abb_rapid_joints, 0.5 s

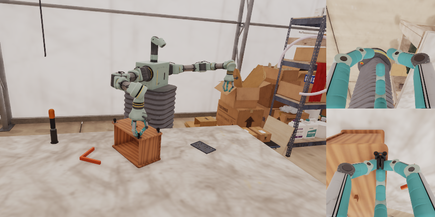R joints 110 81 -112 58 -121 109 -98, 372 -709 194, 0 1 -100, -77 -64 0, 4, tips 0 -12 145, 8 6 144, -7 4 143. L joints 95 54 -82 62 -138 127 -48, 556 485 254, 0 0 -100, 98 -19 0, 27, tips 0 21 146, 18 -11 146, -18 -11 146. Torso joints 348. Base. Camera 996 -1610 705, -45 84 -31, 87 49 6
T_ROB_R: MoveAbsJ [110.1,80.8,-112.2,58.1,-121.0,108.9,-97.9], vmax, fine, tool0;
T_ROB_R: g_MoveTo 4.4;
T_ROB_R: Set_thumb [0.0,-12.2,144.8];
T_ROB_R: Set_index [7.9,6.5,144.3];
T_ROB_R: Set_middle [-7.0,4.2,143.1];
T_ROB_L: MoveAbsJ [95.0,54.0,-82.2,62.2,-137.9,126.9,-47.7], vmax, fine, tool0;
T_ROB_L: g_MoveTo 26.5;
T_ROB_L: Set_thumb [0.0,21.4,146.4];
T_ROB_L: Set_index [18.3,-10.8,146.5];
T_ROB_L: Set_middle [-18.1,-10.8,146.2];
Set_torso [348.1];
Set_base [0.0,0.0,0.0];

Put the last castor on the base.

T_ROB_R: MoveAbsJ [110.0,80.8,-112.2,58.1,-120.9,108.7,-97.8], vmax, fine, tool0;
T_ROB_R: g_MoveTo 21.6;
T_ROB_R: Set_thumb [0.0,-18.7,145.9];
T_ROB_R: Set_index [16.7,9.6,146.8];
T_ROB_R: Set_middle [-16.7,9.4,146.5];
T_ROB_L: MoveAbsJ [94.9,54.1,-82.2,62.3,-137.9,126.8,-47.7], vmax, fine, tool0;
T_ROB_L: g_MoveTo 26.6;
T_ROB_L: Set_thumb [0.0,21.6,146.5];
T_ROB_L: Set_index [18.2,-10.8,146.5];
T_ROB_L: Set_middle [-17.8,-10.8,146.2];
Set_base [0.0,0.1,0.0];
